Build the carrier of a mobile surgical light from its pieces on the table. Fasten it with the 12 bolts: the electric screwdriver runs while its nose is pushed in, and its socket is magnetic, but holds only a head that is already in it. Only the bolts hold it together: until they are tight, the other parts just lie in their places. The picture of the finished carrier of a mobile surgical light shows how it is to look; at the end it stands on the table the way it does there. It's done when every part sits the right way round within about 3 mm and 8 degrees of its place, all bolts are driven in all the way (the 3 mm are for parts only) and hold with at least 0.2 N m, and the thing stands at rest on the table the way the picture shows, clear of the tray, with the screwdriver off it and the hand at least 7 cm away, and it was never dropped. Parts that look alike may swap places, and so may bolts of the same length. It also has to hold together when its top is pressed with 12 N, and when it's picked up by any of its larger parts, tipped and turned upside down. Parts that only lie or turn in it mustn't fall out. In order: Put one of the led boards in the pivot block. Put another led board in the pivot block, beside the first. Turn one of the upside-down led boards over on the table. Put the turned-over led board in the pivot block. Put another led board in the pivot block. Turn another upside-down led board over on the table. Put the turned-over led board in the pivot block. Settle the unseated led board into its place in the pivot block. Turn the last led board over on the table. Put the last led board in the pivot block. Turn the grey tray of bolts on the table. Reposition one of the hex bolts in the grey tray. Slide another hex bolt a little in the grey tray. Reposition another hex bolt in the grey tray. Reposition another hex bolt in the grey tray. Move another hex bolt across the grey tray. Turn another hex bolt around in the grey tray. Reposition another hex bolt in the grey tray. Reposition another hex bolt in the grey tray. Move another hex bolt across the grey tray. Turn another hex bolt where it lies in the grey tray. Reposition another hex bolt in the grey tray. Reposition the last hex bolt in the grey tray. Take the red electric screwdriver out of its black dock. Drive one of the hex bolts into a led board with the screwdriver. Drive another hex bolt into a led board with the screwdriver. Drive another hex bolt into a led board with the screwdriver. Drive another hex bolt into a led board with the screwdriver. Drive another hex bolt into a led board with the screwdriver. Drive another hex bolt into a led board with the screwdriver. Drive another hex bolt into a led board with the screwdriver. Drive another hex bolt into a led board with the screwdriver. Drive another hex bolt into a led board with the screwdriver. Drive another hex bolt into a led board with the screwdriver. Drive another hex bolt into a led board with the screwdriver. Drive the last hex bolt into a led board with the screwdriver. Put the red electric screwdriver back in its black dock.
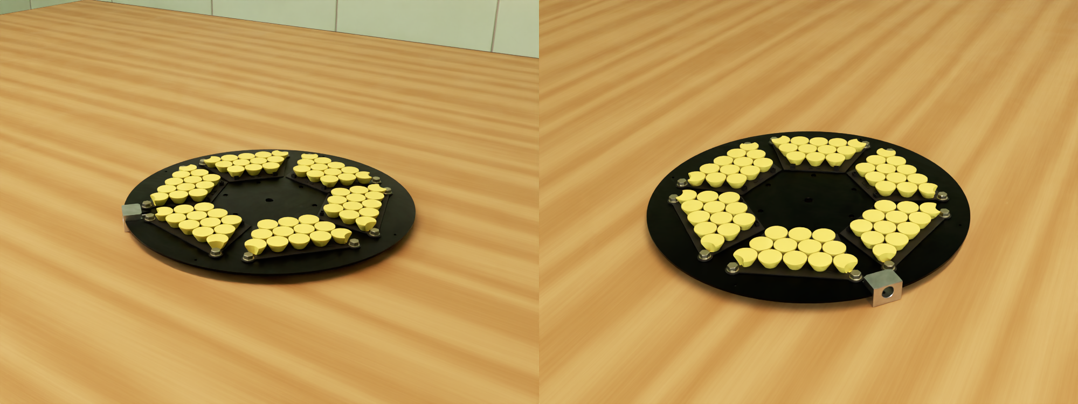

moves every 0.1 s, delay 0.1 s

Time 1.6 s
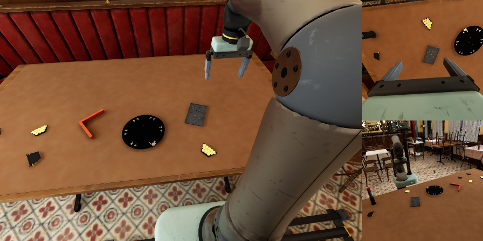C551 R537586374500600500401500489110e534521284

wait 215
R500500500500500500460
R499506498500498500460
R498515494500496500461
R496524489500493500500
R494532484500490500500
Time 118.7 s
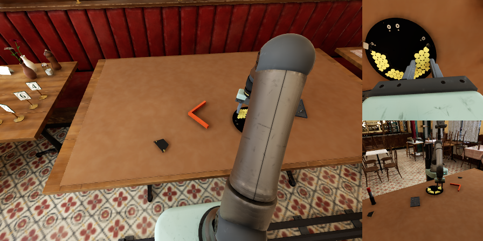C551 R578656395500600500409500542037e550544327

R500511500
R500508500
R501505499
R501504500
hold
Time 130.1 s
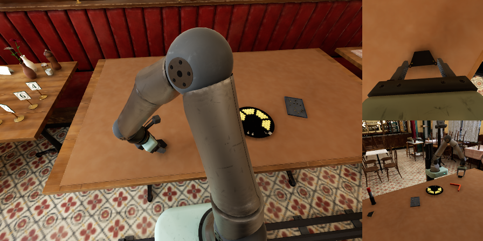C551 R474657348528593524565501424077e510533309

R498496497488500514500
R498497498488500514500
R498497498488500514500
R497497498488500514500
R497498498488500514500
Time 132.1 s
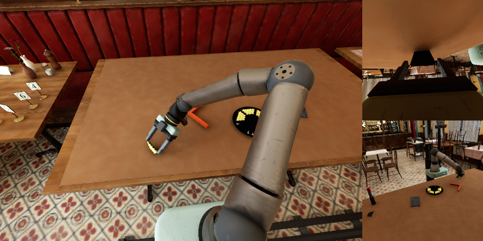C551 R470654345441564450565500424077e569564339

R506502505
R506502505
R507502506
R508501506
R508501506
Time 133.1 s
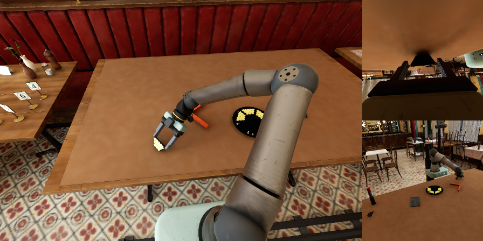C551 R478656351443567452564500424077e571564338

R505502505504500495500
R505503505505500494500
R505502504505500494500
R505502503505500494500
R504503503506500493500
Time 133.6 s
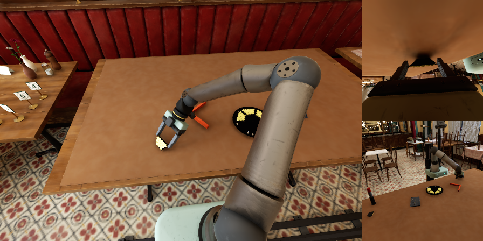C551 R481657353451576458564500423077e566558335

R503503503507500492500
R504503503507500491500
R504504504508500491500
R504505504510500489500
R505505504511500487500
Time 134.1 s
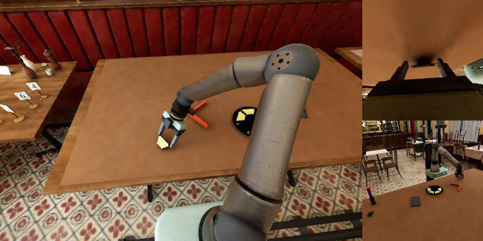C551 R483659355465589471564500423077e556548330

R504505503511500486500
R504506503512500486500
R503505502512500486500
R503504502512500486500
R502503502510500488500
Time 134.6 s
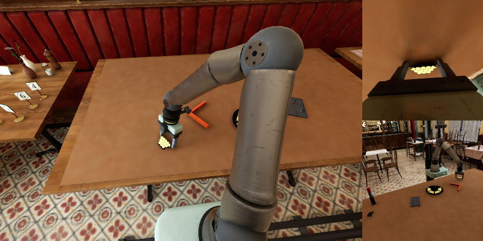C551 R485662357490599492564500423077e536538322

R501502502508500490500
R501502501505500494500
R500501500502500498509
hold
hold
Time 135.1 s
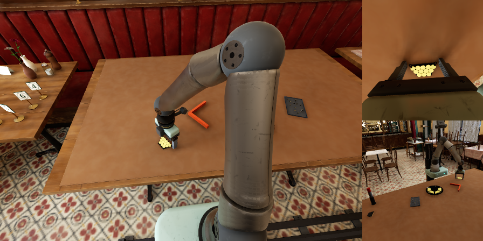C551 R485663357499600501564501423086e529536319

R500500500
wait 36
R500498500
R500490500
R500482499500503500500
R498480499500515500500
R496483499500527500464
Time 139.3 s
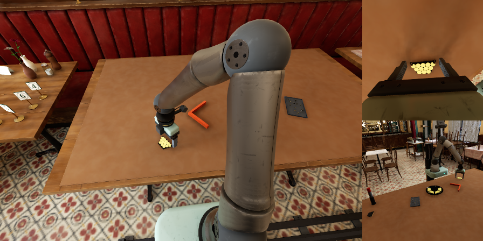C551 R485658357499600501560501420086e530533314

R496489498499533500500
R496495497500535500500
R495498497500535500500
R495499497500535500500
R496499498500536500500
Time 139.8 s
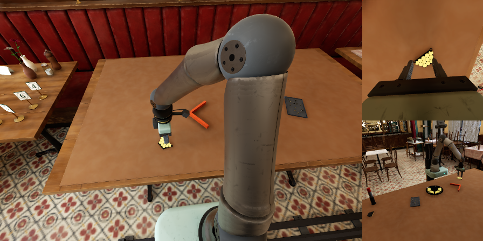C551 R482653355500600501500501400050e525530309

R495499498500536500500
R495499498500536500500
R495499498500535500500
R496498498500532500500
R497498499500526500500
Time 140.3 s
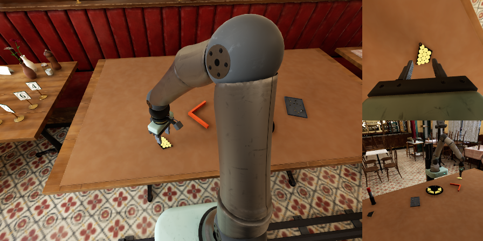C551 R479653354500600501436501423050e520530306

R498499500500514500500
hold
hold
hold
hold
R500503499
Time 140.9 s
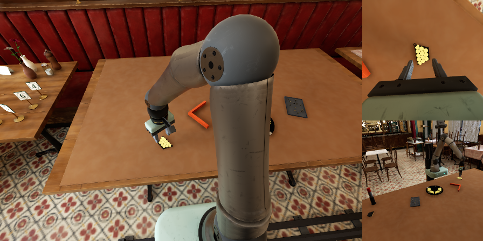C551 R479652354500600501424501436050e519529305

R500509499500499500500
R501515500
R501517500500499500500
R500516500
R500513500
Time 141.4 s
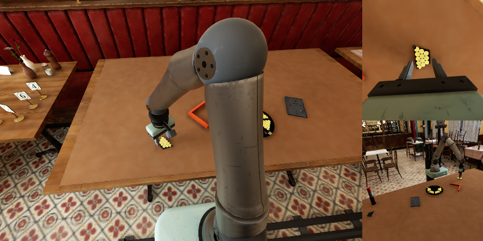C551 R479660354500600501424501434050e517532310

R500510500
hold
hold
R500500500500500500497
hold
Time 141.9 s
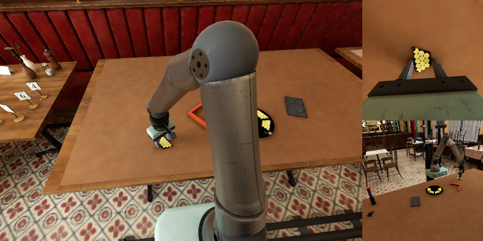C551 R479662354500600501424501434048e516533312

R500500500500500500497
R500500500500500500497
R500500500500500500497
R500500500500500500497
R500500500500500500497
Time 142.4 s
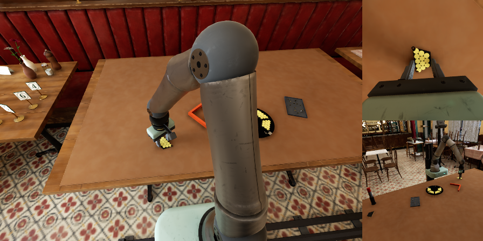C551 R479662354500600501424501434041e516533312

R500500500500500500497
R500500500500500500497
R500500500500500500497
hold
R500500500500500500497
hold
R500500500500500500497
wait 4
R500495500
R500487501
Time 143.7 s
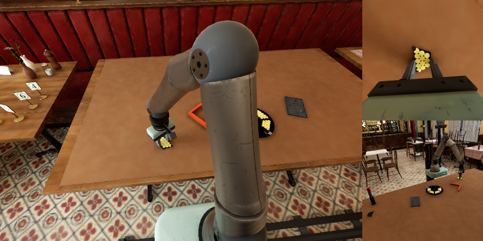C551 R479662354500600501424501434037e516533311

R504481502500503500500
R514477503500509500500
R525478506500517500500
R536483508500524500500
R543486509500528500500
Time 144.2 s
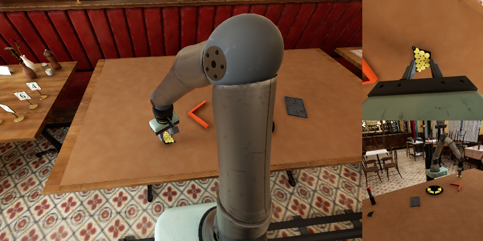C551 R487651356500600501413501450037e522528303

R546486509500529500500
R547486509500529500500
R548486508500529500500
R548488508500529500500
R548490508499528500500
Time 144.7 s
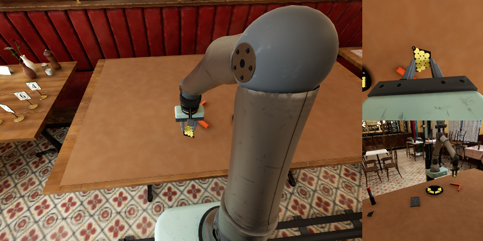C551 R513643362500600501400500504037e530524296

R549492507499528500500
R549496507500528499500
R550500507500527499500
R550503507500525500500
R551506506500525500500
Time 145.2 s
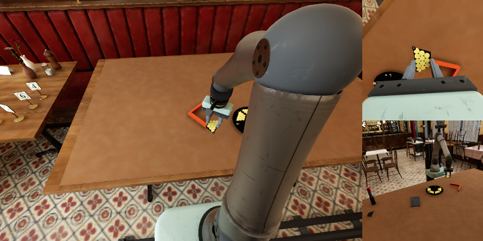C551 R540641366500600500416500555037e535525297

R550510506500524499500
R549512506500523499500
R549512505500523500500
R549513505501523500500
R548514505501522499500
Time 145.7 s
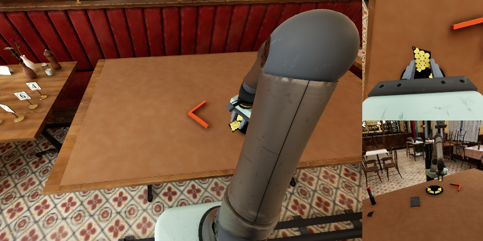C551 R568647369500600500450500587037e543530308

R547515504500521499500
R546515504500521500500
R540513503500518500500e520513516
R530510501500514500500
R518506500500508499500
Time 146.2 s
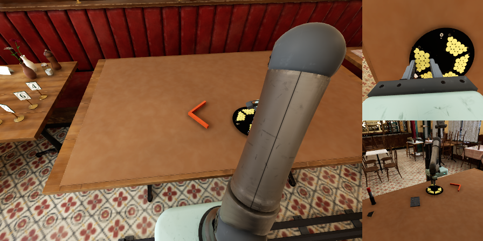C551 R593655372500600499486501599037e552537318

R507502500500503499500
hold
hold
hold
hold
R500502500
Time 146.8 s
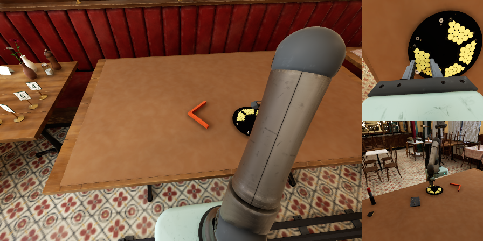C551 R596656372501600499491501600037e553538318

R500508500500499500500
R500511500500498500500
R500508500
R500506500
R499505500
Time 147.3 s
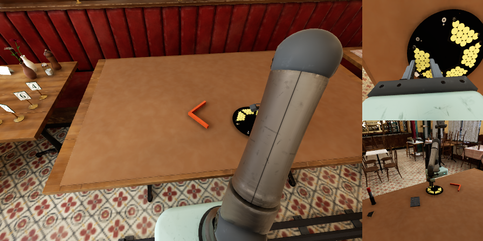C551 R596660372501600499489501599037e554539320

R499503500
hold
hold
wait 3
R500502499500500500509
hold
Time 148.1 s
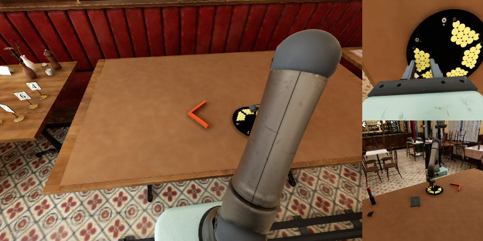C551 R595660372501600500489500599037e554539320

hold
hold
R500497500
R500492500
R501486500
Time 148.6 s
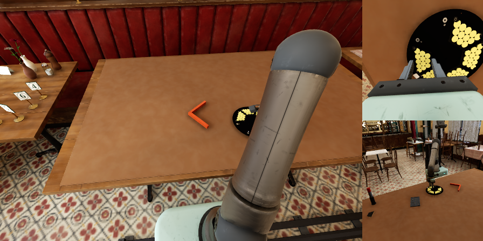C551 R595660371501600500489500599046e554539320

R501481500
R500479500
R500482500
R500488500
hold
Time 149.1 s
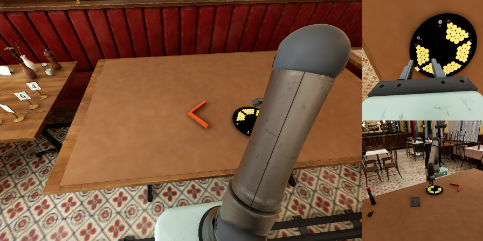C551 R596650372501600500489500599046e552535315

hold
hold
hold
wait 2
R501500503500503500505
R504501509500512500500
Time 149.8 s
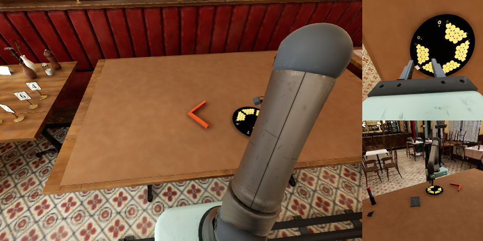C551 R596649372501600500490500599047e552535316

R507502516500521500497
R508503520500527500500
R509503522500530500500
R510503523500531500500
R510504523501531500500
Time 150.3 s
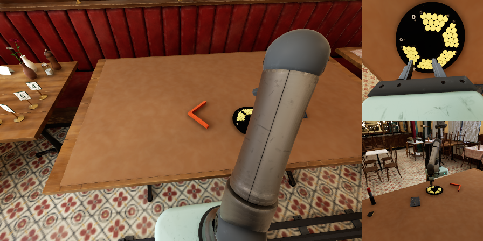C551 R600651382500600499535501594048e551543326

R510504522501531500500
R510503521500529500500
R509503519500525500500
R507502514500519500500
R503501507500510500500
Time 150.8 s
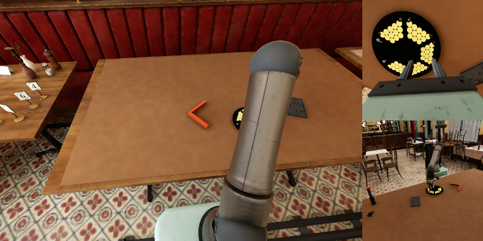C551 R605652393499600499578501562048e551552335

hold
hold
hold
hold
R500503500
R501507500
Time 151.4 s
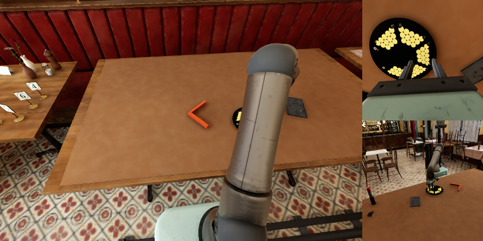C551 R606653394499600500582501558048e551552336

R501511501
R500513501
R500512501
R501510500
R501507500
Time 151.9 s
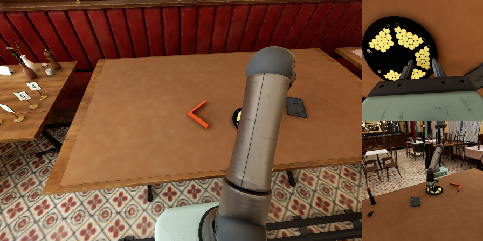C551 R606659394499600499581501558048e552555338

hold
hold
R500500500500500500497
R500500500500500500508
R500500500500500500497
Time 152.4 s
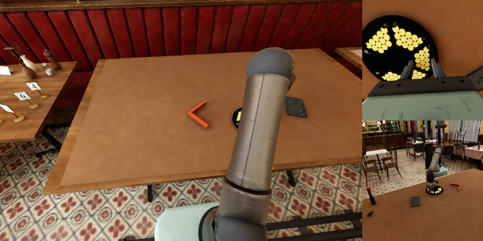C551 R606660394499600499581501558046e552556338

hold
R500500500500500500497
hold
R500500500500500500497
hold
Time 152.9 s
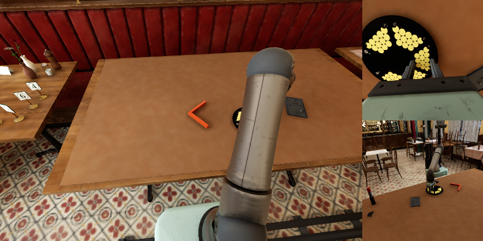C551 R606660394499600499581501558037e552556338

R500500500500500500497
hold
hold
R500500500500500500496
R500500500500500500508
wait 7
R500499500
R500494500
R500489501
R500490500
R501494499
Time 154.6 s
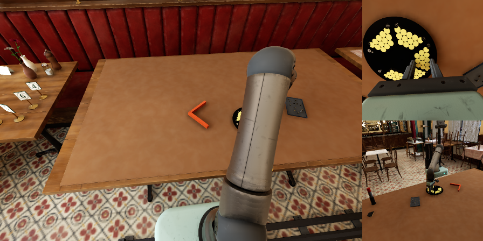C551 R606657394499600500581501558037e552554337

hold
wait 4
R500501500
R500505500
R499509501
R499508501
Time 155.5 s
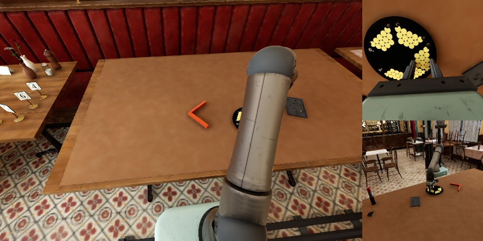C551 R606657394499600499581501558037e552555338

R500505500
R501504500
R501504500
hold
hold
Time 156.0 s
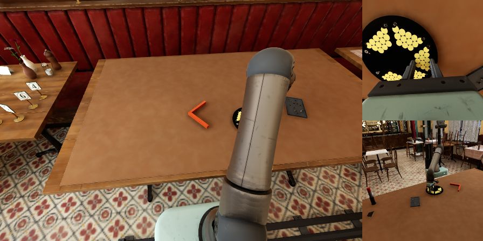C551 R606660395499600500581501558037e552556338

hold
hold
hold
R501501500500500500514
R501501500500500500508
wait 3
R500495500
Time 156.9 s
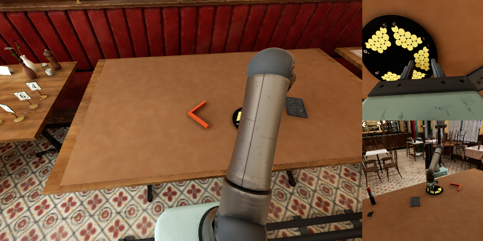C551 R607660395499600499581501558045e552556338

R500489500
R500483500
R500480500
R499482500
R499486500
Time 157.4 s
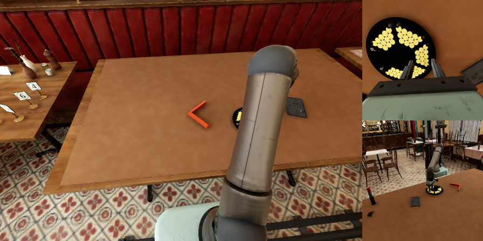C551 R607652395499600500581501558045e551552335

R499493500
R500497500
hold
R500500500
hold
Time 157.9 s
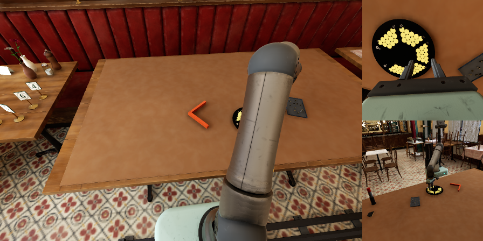C551 R606649395499600500581501558045e551551335

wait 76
B500498500
B500492500
B500486500
B500480500
B499474500
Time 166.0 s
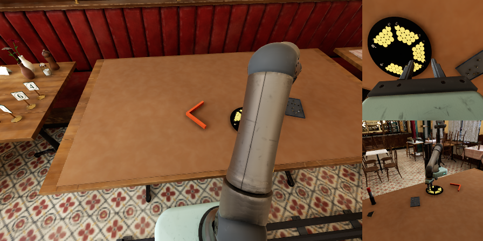C551 R606649395499600500581501558045e551551335

B499468500
B500462500
B499457500
B499452500
B500448500
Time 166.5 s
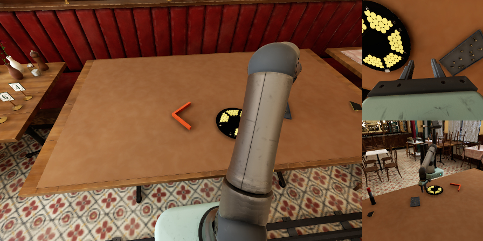C551 R606649395499600500581501558045e551551335

B499444501
B498441501
B499437500
B499434500
B499432500
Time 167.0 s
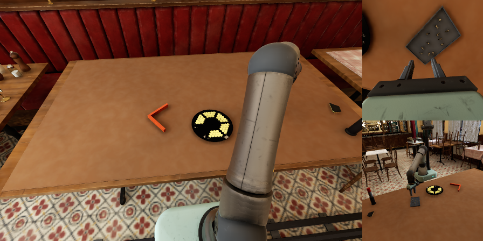C551 R606649394499600499581501558045e551551335

B499431500
B498430500
B499429500
B499428500
B498429500
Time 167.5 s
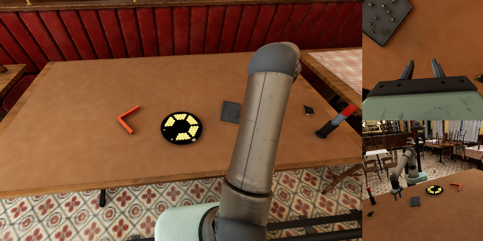C551 R606649394499600499581501558045e551551335

B499430501
B499432501
B498434500
B499436500
B499439500
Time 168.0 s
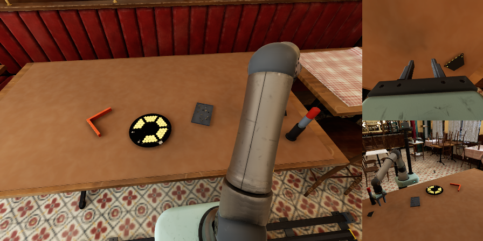C551 R606649395499600500581501558045e551551335

B499443500
B499448500
B499452500
B499456500
B499461500
